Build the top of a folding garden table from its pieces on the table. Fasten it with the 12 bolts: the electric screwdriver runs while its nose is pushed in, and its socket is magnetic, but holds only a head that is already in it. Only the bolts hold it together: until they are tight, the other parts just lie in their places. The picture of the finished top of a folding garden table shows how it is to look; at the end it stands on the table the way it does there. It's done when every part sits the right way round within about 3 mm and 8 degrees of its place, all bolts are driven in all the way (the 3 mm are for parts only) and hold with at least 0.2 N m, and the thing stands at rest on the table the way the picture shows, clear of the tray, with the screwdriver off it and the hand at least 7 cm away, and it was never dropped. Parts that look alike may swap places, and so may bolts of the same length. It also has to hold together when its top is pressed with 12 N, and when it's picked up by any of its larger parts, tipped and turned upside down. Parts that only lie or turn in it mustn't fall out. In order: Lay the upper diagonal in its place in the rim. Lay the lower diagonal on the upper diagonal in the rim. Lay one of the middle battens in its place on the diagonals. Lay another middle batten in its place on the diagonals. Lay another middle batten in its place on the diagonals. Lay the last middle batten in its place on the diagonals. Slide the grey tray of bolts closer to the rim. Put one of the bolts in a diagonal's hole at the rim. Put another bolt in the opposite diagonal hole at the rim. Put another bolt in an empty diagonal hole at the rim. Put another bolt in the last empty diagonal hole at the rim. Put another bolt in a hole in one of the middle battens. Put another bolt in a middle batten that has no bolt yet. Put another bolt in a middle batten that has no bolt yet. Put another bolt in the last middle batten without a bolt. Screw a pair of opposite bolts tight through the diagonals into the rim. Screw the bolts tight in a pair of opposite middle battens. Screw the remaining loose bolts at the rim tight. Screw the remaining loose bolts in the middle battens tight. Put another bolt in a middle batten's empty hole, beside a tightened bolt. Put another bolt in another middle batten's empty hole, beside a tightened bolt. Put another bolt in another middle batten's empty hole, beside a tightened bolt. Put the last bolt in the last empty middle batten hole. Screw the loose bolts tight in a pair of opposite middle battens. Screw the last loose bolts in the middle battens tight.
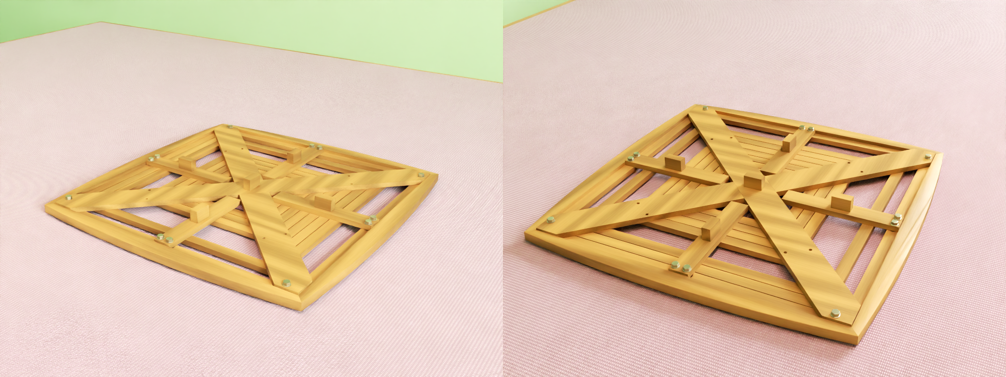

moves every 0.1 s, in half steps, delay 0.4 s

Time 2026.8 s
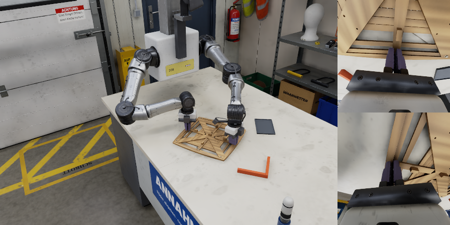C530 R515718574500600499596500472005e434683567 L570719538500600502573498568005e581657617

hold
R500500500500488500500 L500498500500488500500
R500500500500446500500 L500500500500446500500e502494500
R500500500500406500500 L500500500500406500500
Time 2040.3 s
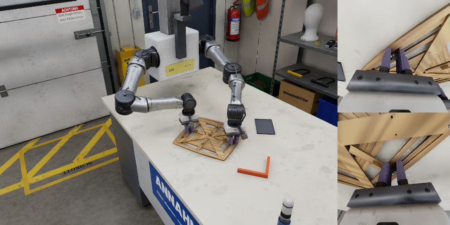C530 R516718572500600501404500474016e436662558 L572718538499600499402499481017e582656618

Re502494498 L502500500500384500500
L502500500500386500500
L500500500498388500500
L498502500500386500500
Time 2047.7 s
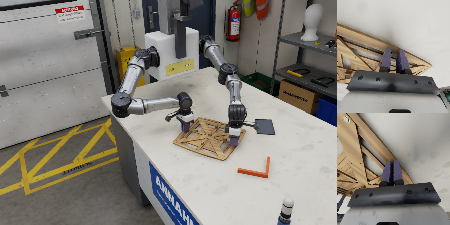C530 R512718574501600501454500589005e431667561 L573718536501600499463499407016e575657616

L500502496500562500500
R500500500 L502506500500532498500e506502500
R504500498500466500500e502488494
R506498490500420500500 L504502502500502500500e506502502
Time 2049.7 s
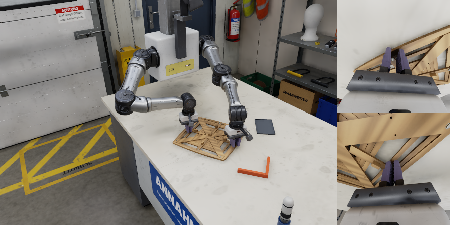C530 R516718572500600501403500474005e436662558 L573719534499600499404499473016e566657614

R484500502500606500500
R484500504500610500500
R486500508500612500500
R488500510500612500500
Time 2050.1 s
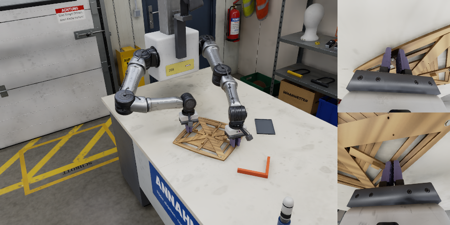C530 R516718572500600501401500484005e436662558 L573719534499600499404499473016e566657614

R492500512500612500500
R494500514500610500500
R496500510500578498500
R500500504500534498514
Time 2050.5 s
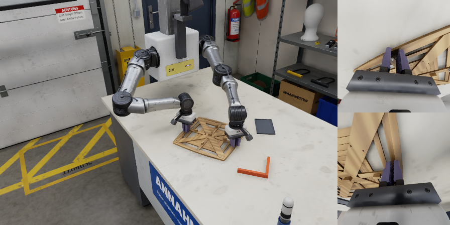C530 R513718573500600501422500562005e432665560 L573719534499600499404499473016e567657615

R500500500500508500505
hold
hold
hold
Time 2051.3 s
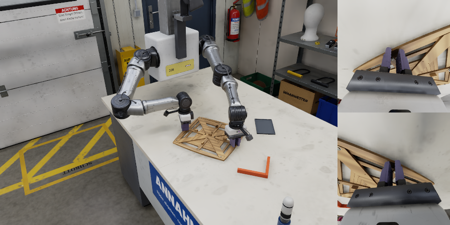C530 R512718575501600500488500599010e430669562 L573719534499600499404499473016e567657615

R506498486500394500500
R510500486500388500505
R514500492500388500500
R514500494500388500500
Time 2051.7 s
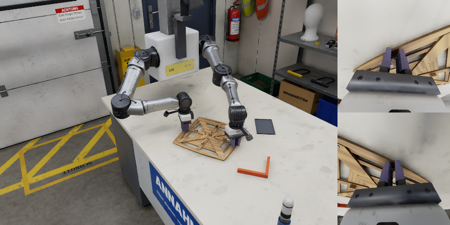C530 R512718575501600501469500595010e431667561 L573719534499600499404499473016e566657614

R514500496500388500500
R516498498500390500500
R512500500500422500500
R506500500500468500500
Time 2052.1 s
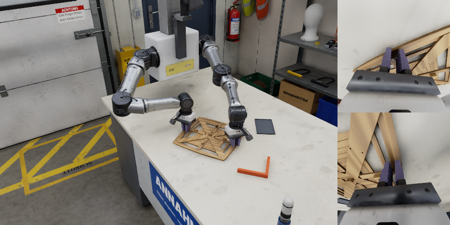C530 R513718573501600501413500549010e433664560 L573719534499600499404499473016e567657615

R500500502
R498500502500500500500
hold
hold
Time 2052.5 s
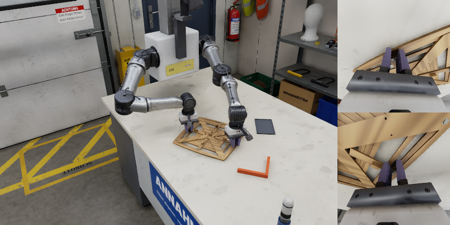C530 R516718572500600501403500477015e436662558 L573719534499600499404499473016e567657614

hold
hold
hold
hold
hold
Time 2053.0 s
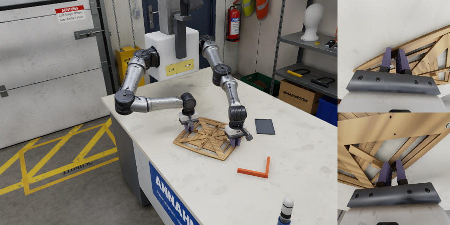C530 R516718572500600501403500474015e436662558 L573719534499600499404499473016e567657614

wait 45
R500500500500500500494 L500500500500500500494
R502500500
R502502500500500500491 L500498500500500500490
hold
hold
hold
hold
R500500500500500500497
R500500500500504500500 L500500500500502500500
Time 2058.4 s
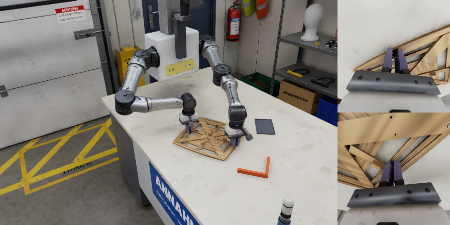C530 R516718572500600501403500474006e436662558 L573718534499600499404499473007e567657615

R496500500500528500500e498496500 L496500500500526500500e476500496
R492500500500556500507 L496500498500538500500e472500496
R490500500500566500500 L496500498500522500500
R494500500500546500500
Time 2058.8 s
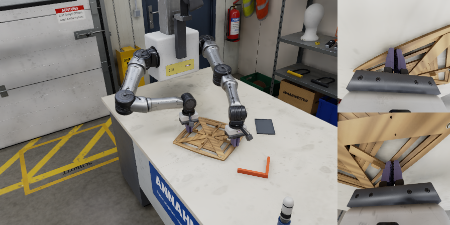C530 R516718572500600501403500474005e436662558 L573718534499600499404499473005e567657615

R498500500500518502500 L500500500
hold
hold
hold
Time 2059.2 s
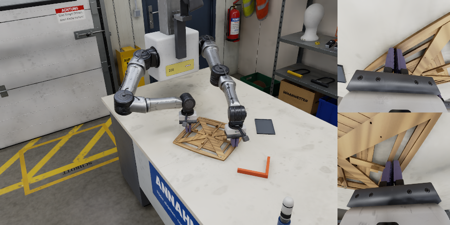C530 R515718572500600501401500513005e434663559 L572718533499600499400499491005e564657614

hold
hold
hold
hold
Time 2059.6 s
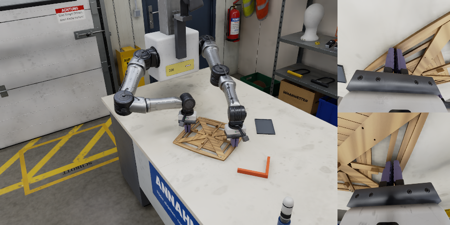C530 R515718572499600501401499516005e435663559 L572718533499600499400499491005e564657614

hold
hold
hold
hold
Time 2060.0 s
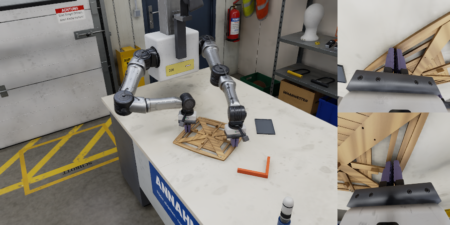C530 R515718572499600501401499516005e435663559 L572718533499600499400499491005e564657614

hold
hold
hold
hold
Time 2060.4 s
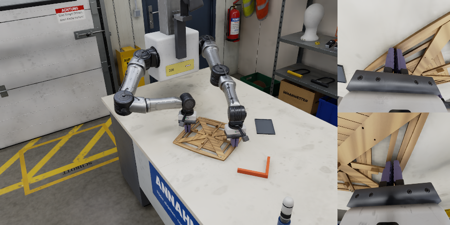C530 R515718572499600501401499516005e435663559 L572718533499600499400499491005e564657614

hold
hold
hold
hold
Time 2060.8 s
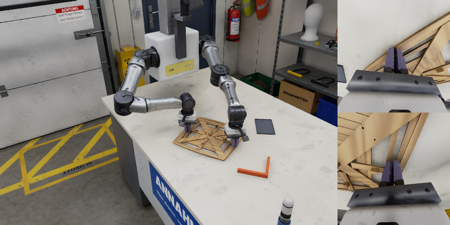C530 R515718572499600501401499516005e435663559 L572718533499600499400499491005e564657614

hold
hold
hold
hold
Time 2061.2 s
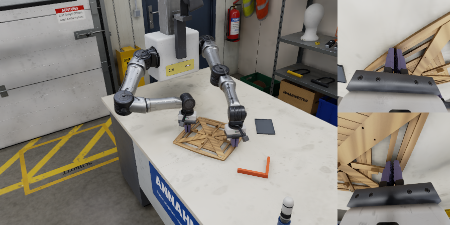C530 R515718572499600501401499516005e435663559 L572718533499600499400499491005e564657614

hold
hold
hold
hold
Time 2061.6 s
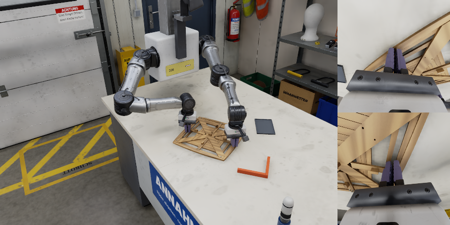C530 R515718572499600501401499516005e435663559 L572718533499600499400499491005e564657614

hold
hold
hold
hold
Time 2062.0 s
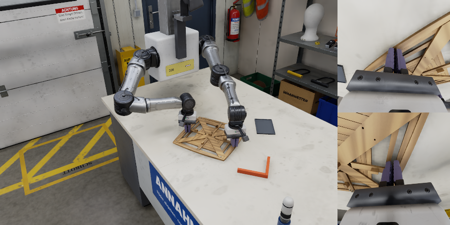C530 R515718572499600501401499516005e435663559 L572718533499600499400499491005e564657614

hold
hold
hold
hold
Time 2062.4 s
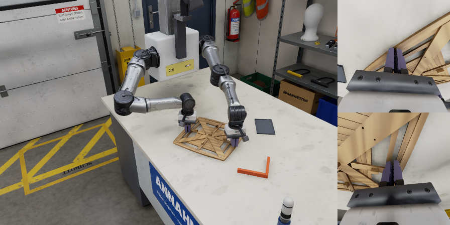C530 R515718572499600501401499516005e435663559 L572718533499600499400499491005e564657614

hold
hold
hold
hold
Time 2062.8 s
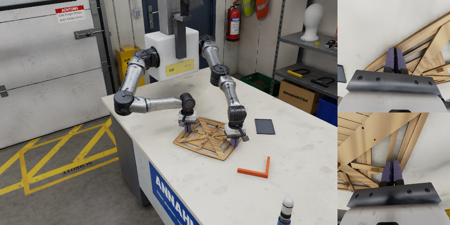C530 R515718572499600501401499516005e435663559 L572718533499600499400499491005e564657614

hold
hold
hold
hold
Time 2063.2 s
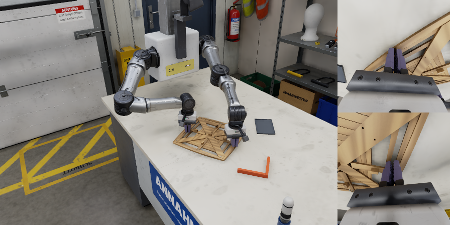C530 R515718572499600501401499516005e435663559 L572718533499600499400499491005e564657614

hold
hold
hold
hold
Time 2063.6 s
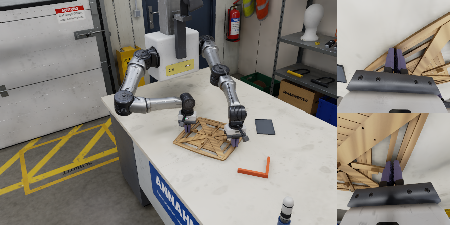C530 R515718572499600501401499516005e435663559 L572718533499600499400499491005e564657614

hold
hold
hold
hold
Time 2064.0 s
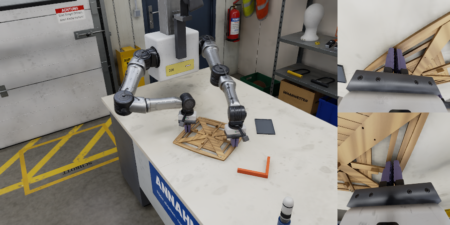C530 R515718572499600501401499516005e435663559 L572718533499600499400499491005e564657614

hold
hold
hold
hold
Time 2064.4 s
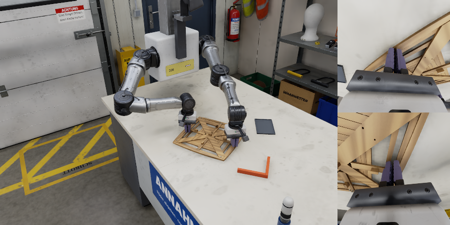C530 R515718572499600501401499516005e435663559 L572718533499600499400499491005e564657614

hold
hold
hold
hold
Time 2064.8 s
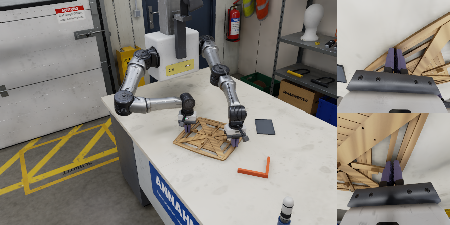C530 R515718572499600501401499516005e435663559 L572718533499600499400499491005e564657614

hold
hold
hold
hold
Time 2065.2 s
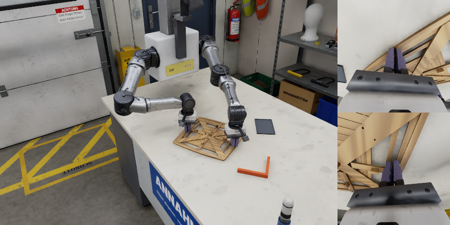C530 R515718572499600501401499516005e435663559 L572718533499600499400499491005e564657614

hold
hold
hold
hold
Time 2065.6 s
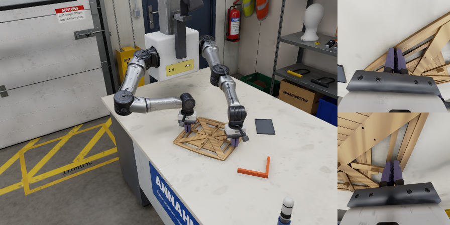C530 R515718572499600501401499516005e435663559 L572718533499600499400499491005e564657614

hold
hold
hold
hold
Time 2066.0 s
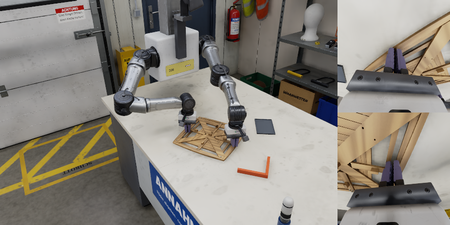C530 R515718572499600501401499516005e435663559 L572718533499600499400499491005e564657614

hold
hold
hold
hold
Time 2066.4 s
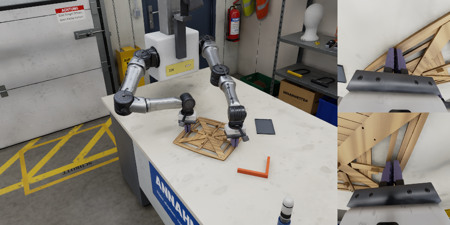C530 R515718572499600501401499516005e435663559 L572718533499600499400499491005e564657614

hold
hold
hold
hold
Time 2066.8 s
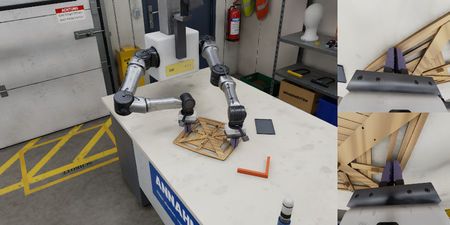C530 R515718572499600501401499516005e435663559 L572718533499600499400499491005e564657614

hold
hold
hold
hold
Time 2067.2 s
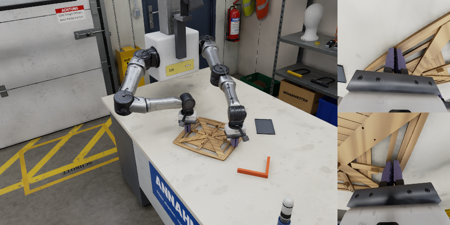C530 R515718572499600501401499516005e435663559 L572718533499600499400499491005e564657614

hold
hold
hold
hold
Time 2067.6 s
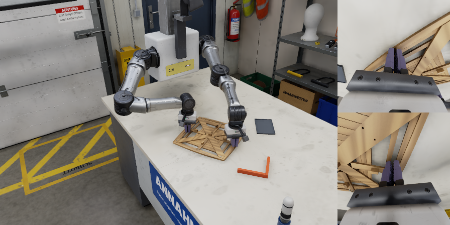C530 R515718572499600501401499516005e435663559 L572718533499600499400499491005e564657614

hold
hold
hold
hold
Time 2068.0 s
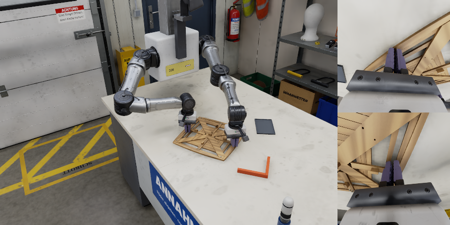C530 R515718572499600501401499516005e435663559 L572718533499600499400499491005e564657614

hold
hold
hold
hold
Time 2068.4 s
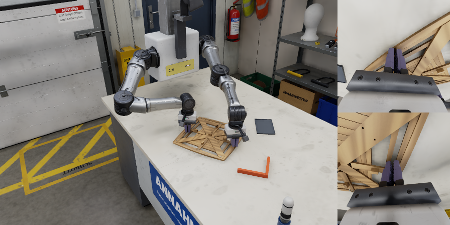C530 R515718572499600501401499516005e435663559 L572718533499600499400499491005e564657614

hold
hold
hold
hold
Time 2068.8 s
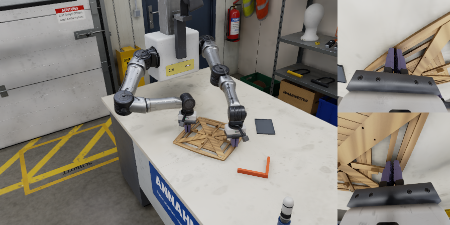C530 R515718572499600501401499516005e435663559 L572718533499600499400499491005e564657614

hold
hold
hold
hold
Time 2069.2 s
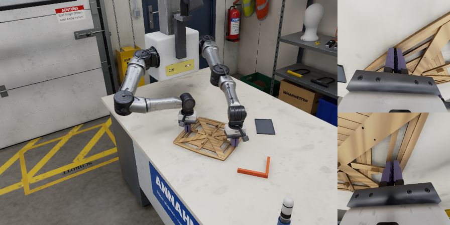C530 R515718572499600501401499516005e435663559 L572718533499600499400499491005e564657614

hold
R500500500500500498514 L500500500500500500511
R500500500500500498511
hold
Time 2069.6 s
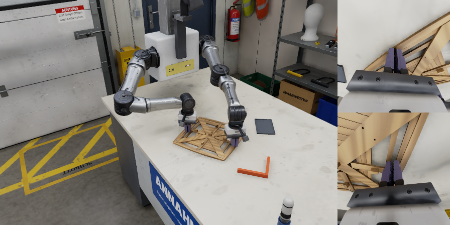C530 R515718572499600501401499516005e435663559 L572718533499600499400499491005e564657614

hold
hold
hold
hold
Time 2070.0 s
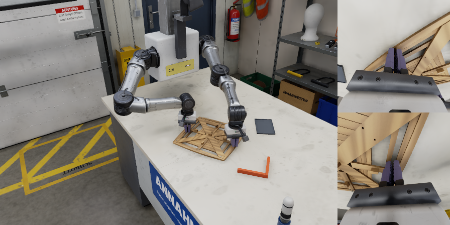C530 R515718572500600501401500516005e434663559 L572718533499600499400499491005e564657614

hold
hold
R500494500 L500496500e518498502
R500486500 L502492500
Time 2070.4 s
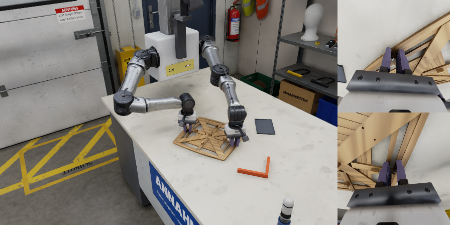C530 R515718572500600501401500516016e434663559 L572718533499600499400499491016e564657614

R502484498 L502488504
R500486500 L498486510
R500492502 L500488516
L500492514
R498500500 L498496508
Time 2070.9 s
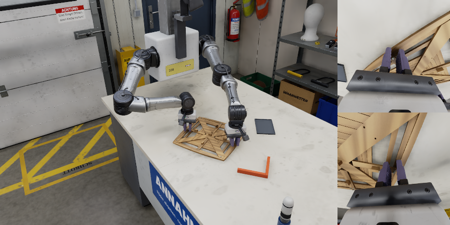C530 R515716572500600501401500516016e434662559 L572717533499600499400499491016e566657614

hold
hold
hold
hold
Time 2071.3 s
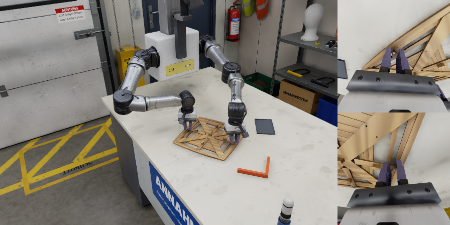C530 R515715572500600501401500516016e434661558 L573715536499600499400499491016e580656617

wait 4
R502500500 L502500500
R506500500 L506500502 B500500498
R510500500500498500500 L512500506500498500500e518492504 B500500495
R516500502500496500500 L520500510500496500500 B500500491
R520500504500494500500 L528500514500494500500 B500500487
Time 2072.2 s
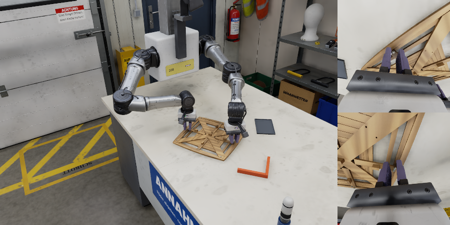C530 R515715572500600501401500516016e434661558 L572715536499600499400499491016e581655617

R524500504500494500500 L532500518500494500500 B500500484
R528500506500494500500 L536500519500494500500 B500500482
R532500506500492500500 L540500521500492500500 B500500480
R534500506500492500500 L542500523500492500500 B500500479
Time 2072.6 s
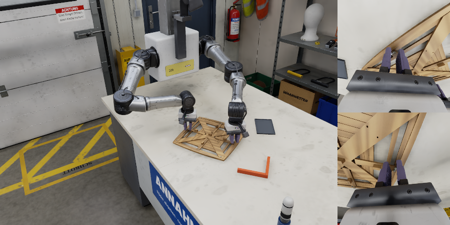C530 R515715572500600501401500516016e435662559 L573715536499600499400499491016e583654617

R534500506500492500500 L544500523500492500500 B500500479
R532500506500492500500 L542500523500492500500 B500500479
R530500506500492500500 L540500521500492500500 B500500480
R528498506500492500500 L536500517500492500500 B500500482
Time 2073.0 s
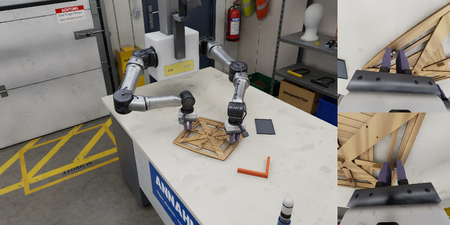C530 R515715572500600501401500516016e434662561 L573715536499600499400499491016e590654616

R524498504500494500500 L530500516502494500500e528492514 B500500485
R520500504500496500500 L524500514502494500500 B500500487
R514500502500496500500 L518500510500496500500 B500500490
R508500500 L512500506 B500500494
